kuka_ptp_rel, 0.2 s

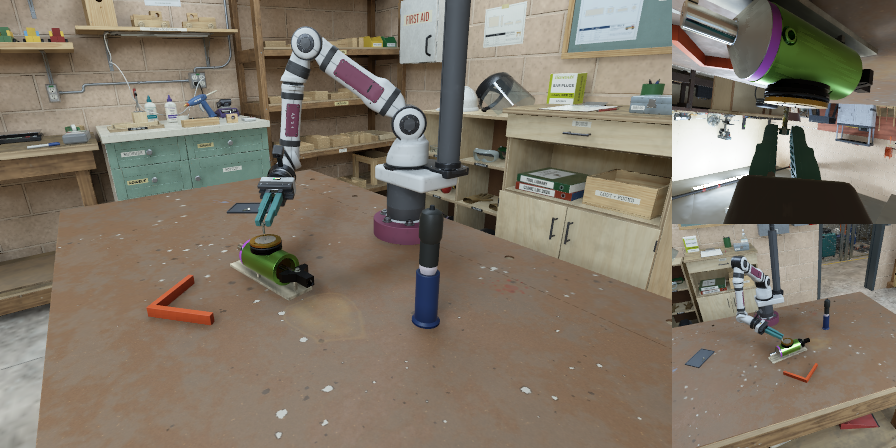R joints 37 46 126 67 83 -17, 391 -8 119, 61 72 -34, -77 64 -2, 11. Camera 679 774 408, -48 -80 -35, -85 52 -3

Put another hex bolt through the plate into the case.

PTP_REL {A1 -0.05, A2 0.52, A3 -0.24, A4 0.16, A5 0.00, A6 -0.29}
GRIP(0.0)
